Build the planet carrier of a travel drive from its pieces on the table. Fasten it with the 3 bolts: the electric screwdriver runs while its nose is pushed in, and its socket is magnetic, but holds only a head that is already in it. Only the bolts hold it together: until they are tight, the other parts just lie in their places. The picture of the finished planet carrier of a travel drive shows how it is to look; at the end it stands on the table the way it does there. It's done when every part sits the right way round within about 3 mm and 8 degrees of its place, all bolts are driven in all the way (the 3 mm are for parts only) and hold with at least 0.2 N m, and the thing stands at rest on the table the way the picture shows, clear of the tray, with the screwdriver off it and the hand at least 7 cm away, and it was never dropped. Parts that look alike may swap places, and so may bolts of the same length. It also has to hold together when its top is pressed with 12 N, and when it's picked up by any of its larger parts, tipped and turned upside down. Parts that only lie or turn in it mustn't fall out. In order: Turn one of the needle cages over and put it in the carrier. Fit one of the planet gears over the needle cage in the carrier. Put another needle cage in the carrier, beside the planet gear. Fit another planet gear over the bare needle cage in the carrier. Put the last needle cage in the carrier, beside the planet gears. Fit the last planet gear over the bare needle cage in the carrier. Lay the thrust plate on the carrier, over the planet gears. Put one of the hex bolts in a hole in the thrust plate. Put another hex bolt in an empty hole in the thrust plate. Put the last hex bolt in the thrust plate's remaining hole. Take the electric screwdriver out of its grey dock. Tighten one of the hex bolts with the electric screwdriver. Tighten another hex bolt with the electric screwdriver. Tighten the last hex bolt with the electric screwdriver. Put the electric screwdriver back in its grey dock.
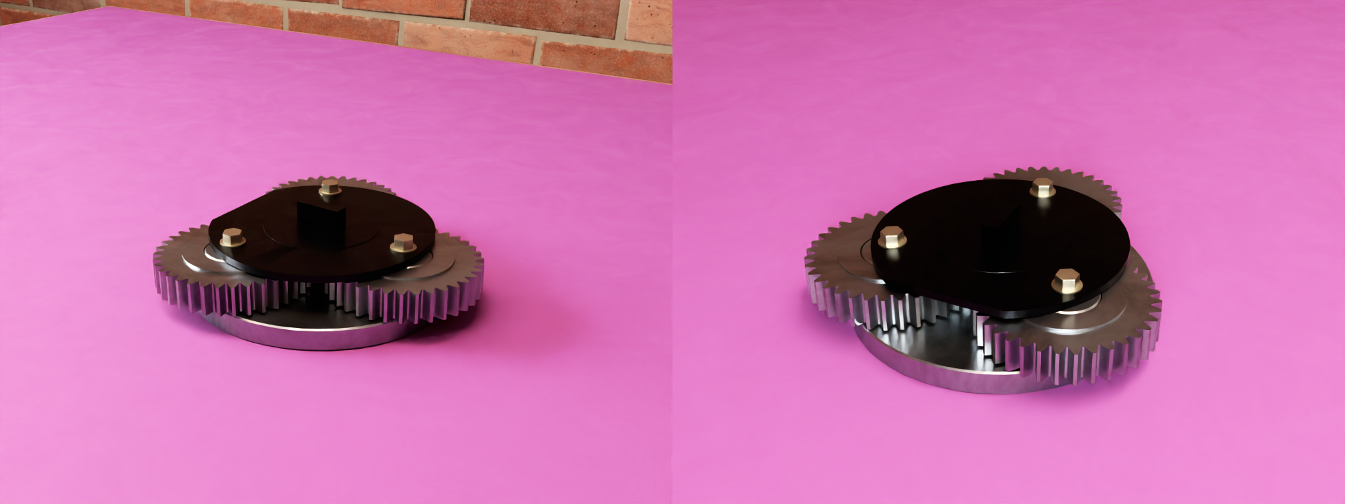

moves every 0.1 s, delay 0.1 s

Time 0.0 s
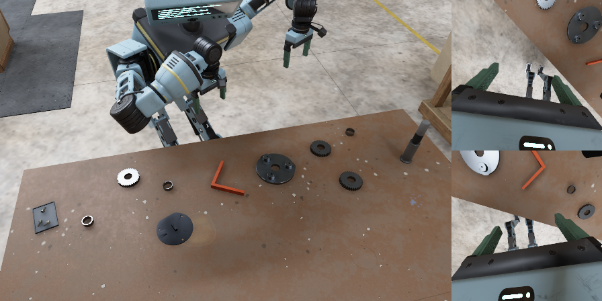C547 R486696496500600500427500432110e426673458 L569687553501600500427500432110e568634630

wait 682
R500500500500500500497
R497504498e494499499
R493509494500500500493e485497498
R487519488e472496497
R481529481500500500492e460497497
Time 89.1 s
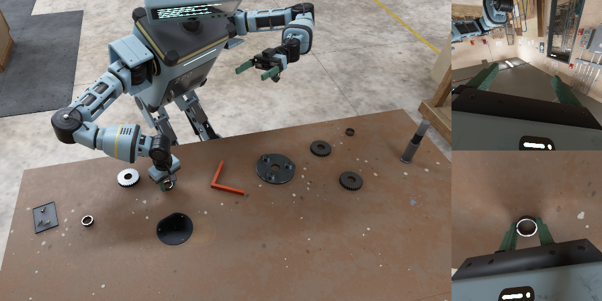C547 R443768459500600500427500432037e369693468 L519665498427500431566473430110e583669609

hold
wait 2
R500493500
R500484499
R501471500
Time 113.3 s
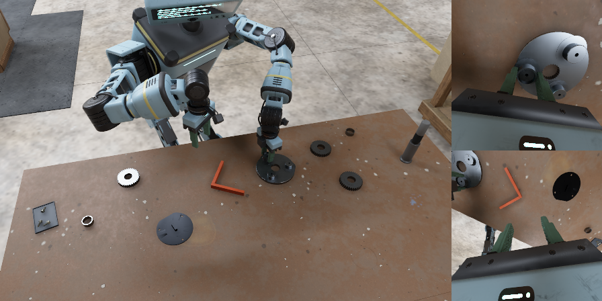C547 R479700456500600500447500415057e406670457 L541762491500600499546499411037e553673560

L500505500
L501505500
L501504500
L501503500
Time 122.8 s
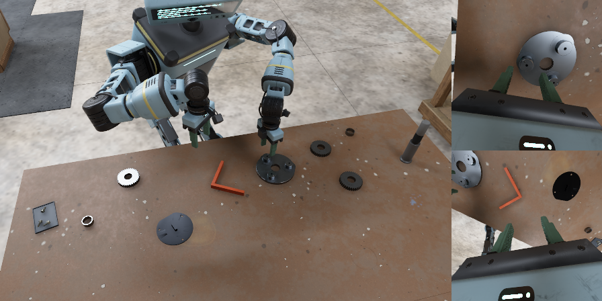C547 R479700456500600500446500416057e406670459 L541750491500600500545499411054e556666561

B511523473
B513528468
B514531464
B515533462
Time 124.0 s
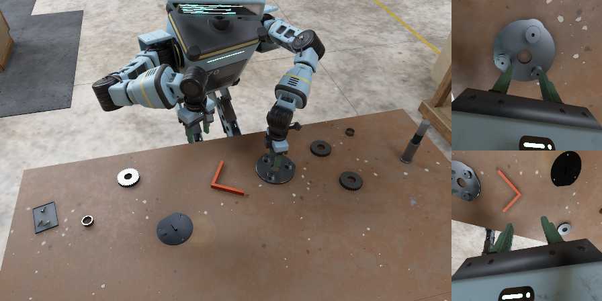C547 R477700460500600500426500433057e407670481 L546750477500600500520500402054e578666542

hold
hold
hold
hold
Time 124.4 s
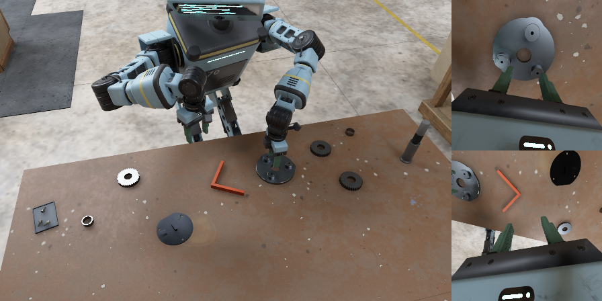C547 R476700459500600500426500433057e407670481 L545750477500600499520500402054e577666542

hold
hold
hold
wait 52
L504501502500500500503
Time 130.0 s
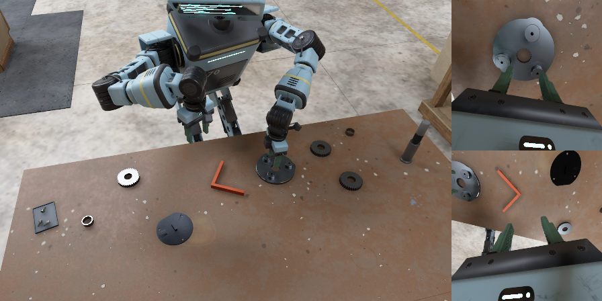C547 R476700459500600500426500433057e407670481 L546750477500600499520500402054e577666542

L512502506
L523502512500500500508
L533502519500499500500
L539502524500499500509
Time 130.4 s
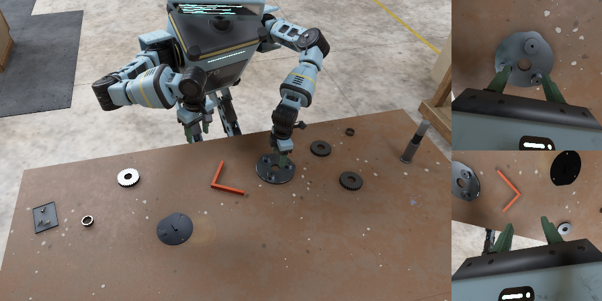C547 R476700459500600500426500433057e407670481 L555751482500600499521499402065e585665546

L544502526e539499526
L545504526500499500509
L544507526e536507529
L544508527501499500508
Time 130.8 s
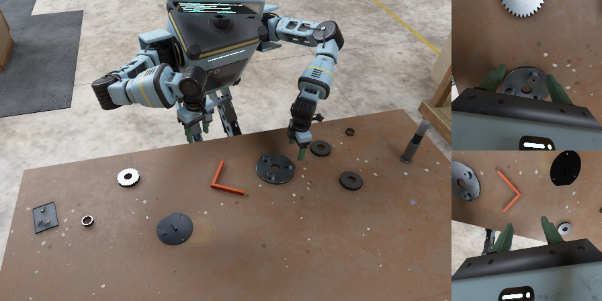C547 R476700459500600500426500433057e407669481 L574753493500600499522499402083e602665558

L544505526
L543503526500499500508e529509534
Re500500500 L542504526e529514535
L535503522500500500503
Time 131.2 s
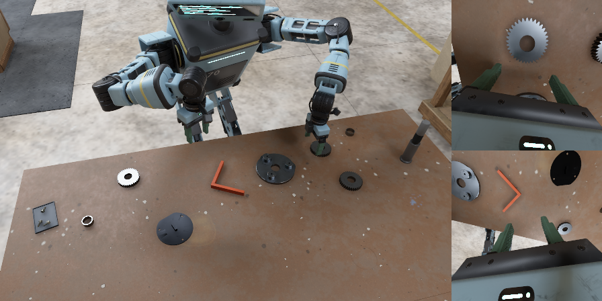C547 R476700460500600500426500433057e407670481 L593755505500600499523500403099e615670573

L526501514
L514505509
hold
L501499500
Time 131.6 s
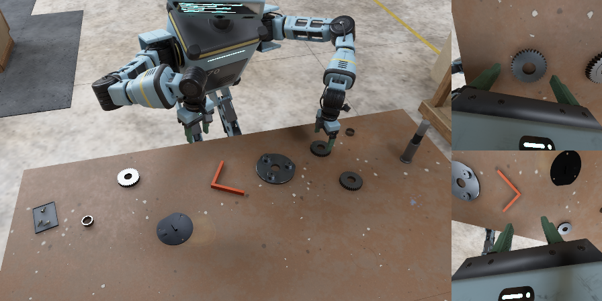C547 R476700459500600500426500433057e407670481 L601756509500600499523499403103e618671578

hold
hold
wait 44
L500502499
L499509497
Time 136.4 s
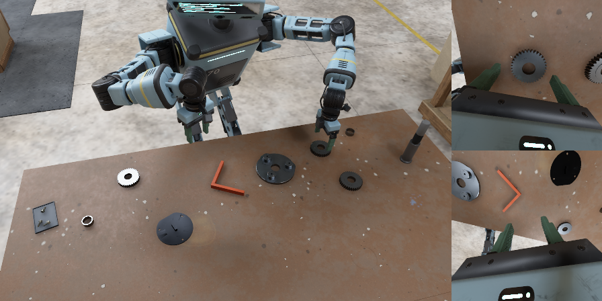C547 R476700459500600500426500433057e407670481 L601756509500600499523499403103e618671578

L498515496500499499500
L498519496
L499519496
L500517498
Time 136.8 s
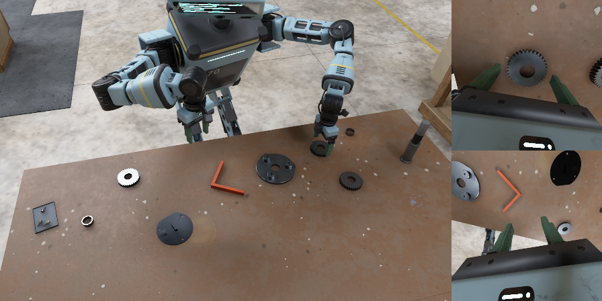C547 R476700459500600500426500433057e407670481 L600763507501600499524499403103e617675575

L500513499
L500507500
hold
hold
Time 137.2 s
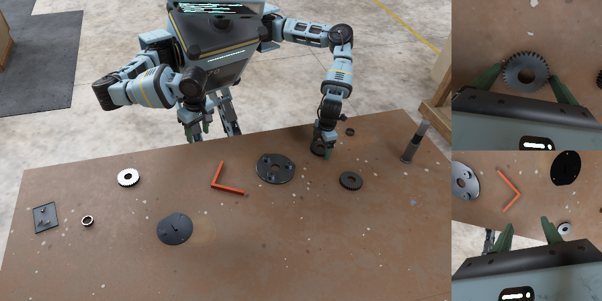C547 R476700459500600500426500433057e407670481 L600767507501600499524499403103e617677574

L500500500500500500473
hold
hold
hold
hold
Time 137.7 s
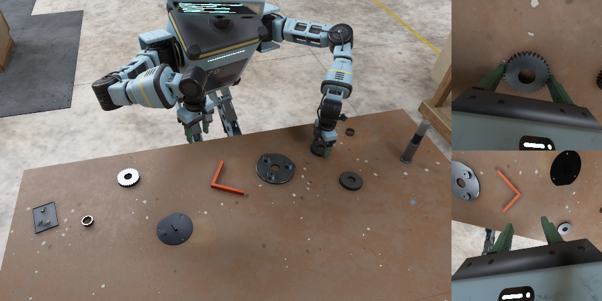C547 R476700459500600500426500433057e407670481 L600767507501600499524499403087e617677574

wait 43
L500500500500500500500
hold
L500499500
L501493499
L501485499
L498470498
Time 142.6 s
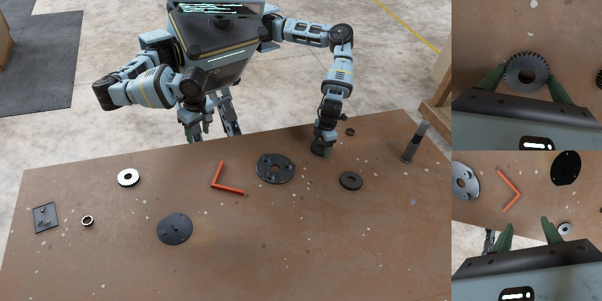C547 R476700459500600500426500433057e407670481 L600765506501600499524499403087e617676574

L493459498e498478504
Re500500500 L481463495
L467474493
L458484488
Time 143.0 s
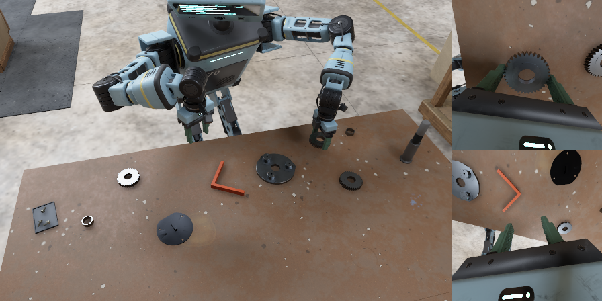C547 R476699459500600499426500433057e407669481 L592750504501600499524499403087e614666573

L454497489
L453497486
L454497487
L455497487
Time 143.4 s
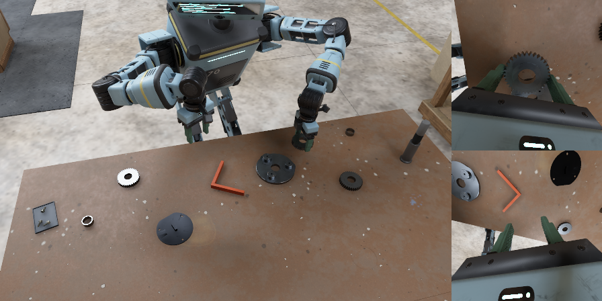C547 R476700459500600500426500433057e407670481 L569749498501600500524499403087e606666562

L456498487
L455499487e472499475
L455501487
L458503489
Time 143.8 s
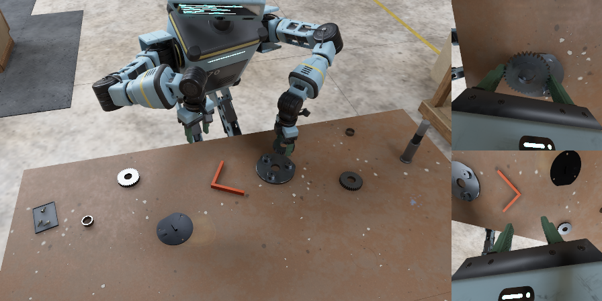C547 R476700459500600500426500433057e407671481 L552750493501600500524500403087e595666552

L464506489
L478512494
L492514498
L500509500
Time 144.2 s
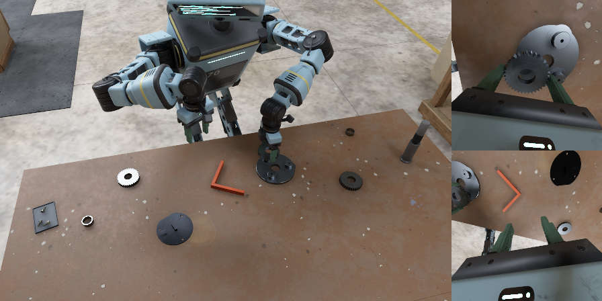C547 R476700459500600500426500433057e407670481 L542755490501600500524499403087e587670546

L500503501
hold
hold
hold
hold
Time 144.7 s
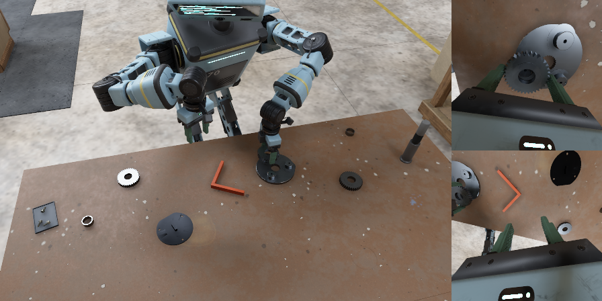C547 R476700459500600500426500433057e407670481 L542756491500600499524499403087e587671546

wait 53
L500499500500500498500
L499501501501500496500
L499502501501500495500
L499503501501500495500
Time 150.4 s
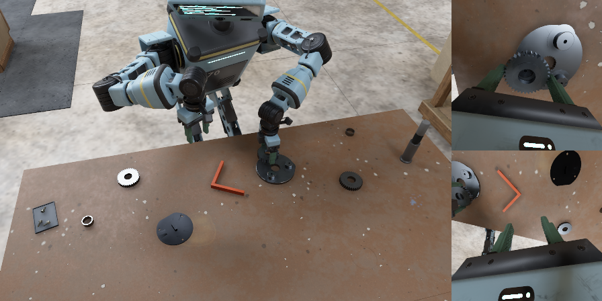C547 R476700459500600500426500433057e407670481 L542757491506600501524499403087e585670544

L499502501501500495500
L498502500501500496500
L498502500
L499503501
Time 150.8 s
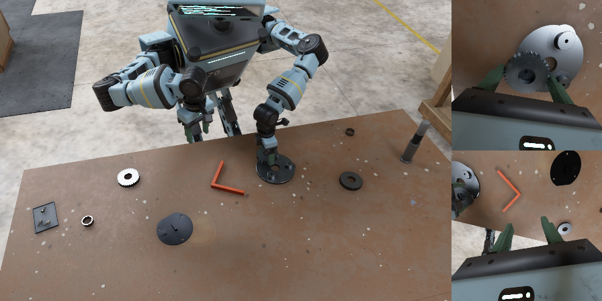C547 R476700459500600500426500433057e407670481 L541759491510599502524499403087e582671542

hold
L501500500
L502500500
hold
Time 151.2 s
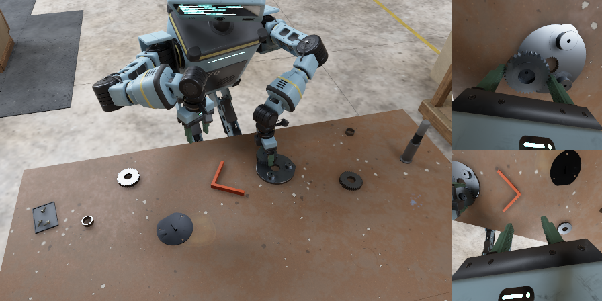C547 R476700459500600500426500433057e407670481 L541760491510599502524499403087e582671542

L502499500500500501500
L502499501499500502500
L502500501499500503500
L502500500499500503500
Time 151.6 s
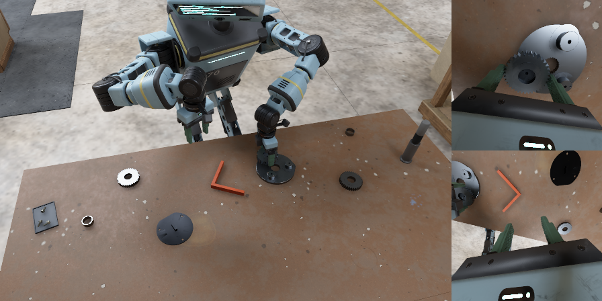C547 R476700459500600500426500433057e407670481 L541760491507600501524499403087e584672543

L502500501499500503500e505499503
Re499497501 L502499501499500503500
L502500501500500502500
L502500501500500501500
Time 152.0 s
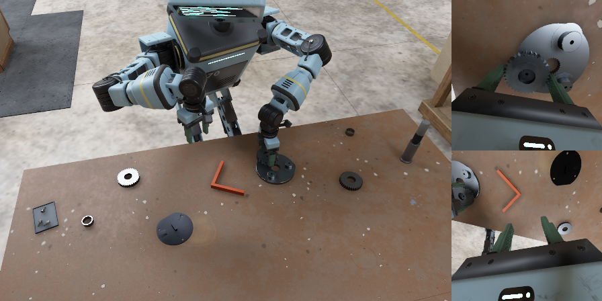C547 R476699459500600500426500433057e407669481 L541760491501600500524499403087e586672545

L502503501
L502503500500500500500
L501504501
L501503501
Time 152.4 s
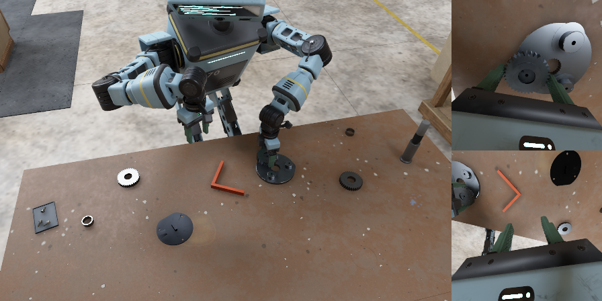C547 R476700459500600500426500433057e407670481 L541762491500600499524499403087e587673545

L500503501
L500504501
hold
hold
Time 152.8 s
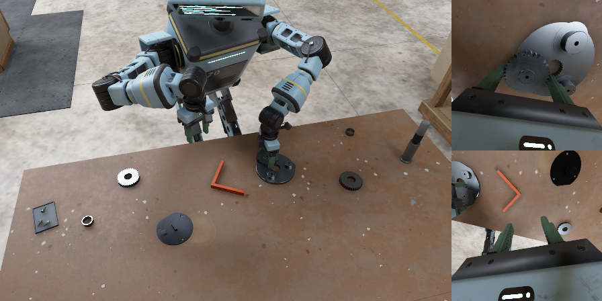C547 R476700459500600500426500433057e407670481 L541764491501600499524499403087e586674544

hold
hold
hold
L500502500500500500514
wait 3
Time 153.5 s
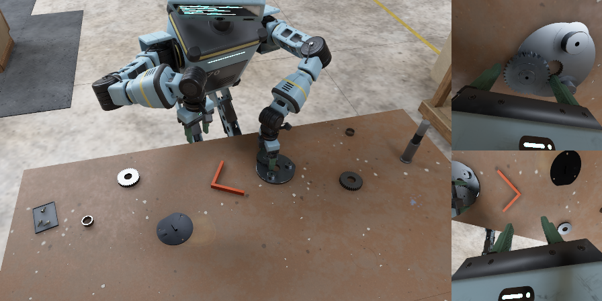C547 R476700459500600500426500433057e407670481 L541764491501600499524499403101e586674544

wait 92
L500498500
L500491500
L501481500500500500503
L505469502
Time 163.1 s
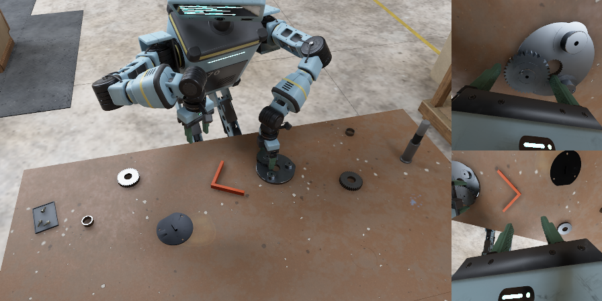C547 R476700459500600500426500433057e407670481 L541761491501600499524499403101e587672545

L513465506500500500491
L527477513
L540493518500500500495
L546502520e532496527
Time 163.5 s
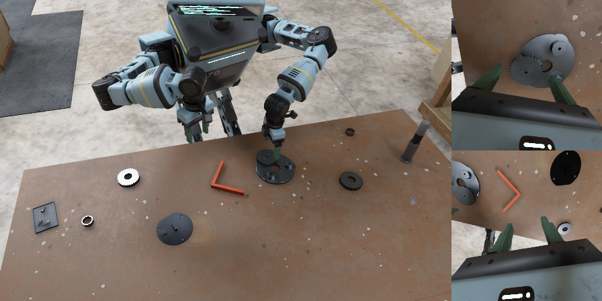C547 R476700459500600500426500433057e407670481 L552750496501600499524499403090e596666553

L547505520501500500495
L547507520
L548508522501500500495
L548504521e525501532
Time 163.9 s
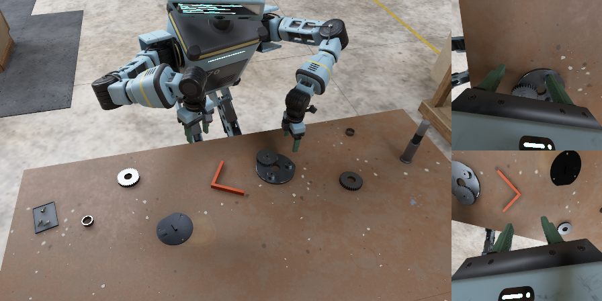C547 R476700459500600500426500433057e407669481 L571752504501600500524499403081e610667566

L545502520500500500496
L544502520
L545503520500500500495
L545502519
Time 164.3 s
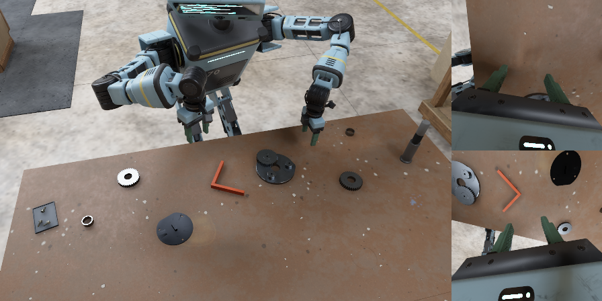C547 R476700459500600500426500433057e407669481 L593754514500600499524499403071e619668581

L545502518500500500495
L546501519e515515532
Re501502499 L547501521501500499495
L549502521
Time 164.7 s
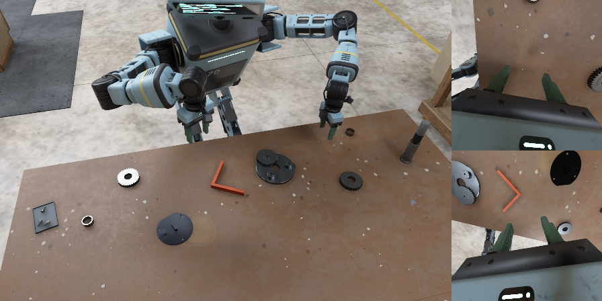C547 R476699459500600499426500433057e407669481 L614754523501600499524499403062e625673595

L547503519500500500496
L544501516
L538502515
L528501511
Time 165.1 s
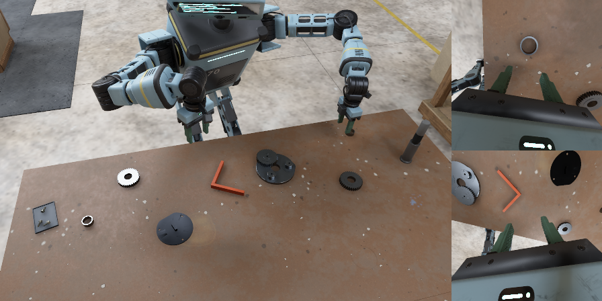C547 R476700459500600500426500433057e407670481 L631755529500600499524499403058e628676604

L518501507
L508501503
L502500501500500499503
hold
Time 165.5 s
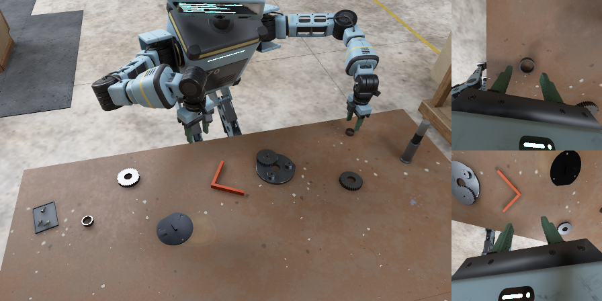C547 R476700459500600500426500433057e407670481 L638756532501600500523499403061e628677605

L500500500500500500495
hold
hold
hold
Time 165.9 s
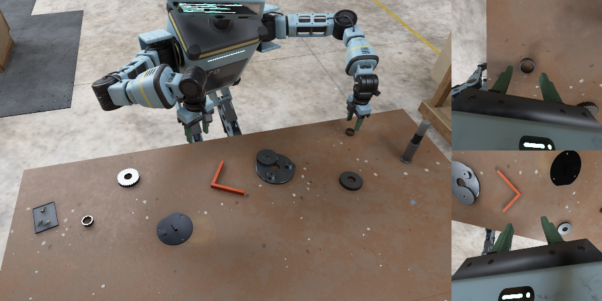C547 R476700459500600500426500433057e407670481 L638756532501600500523499403056e628677605

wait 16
L500504499
L499511499
L499517499e499503494
Re500500500 L499520500
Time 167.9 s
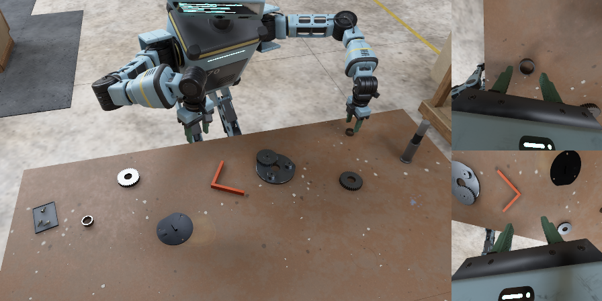C547 R476699459500600500426500433057e407669481 L638760532501600499523499403056e628678604

L499520499e500506494
L499520501
L500509497
hold
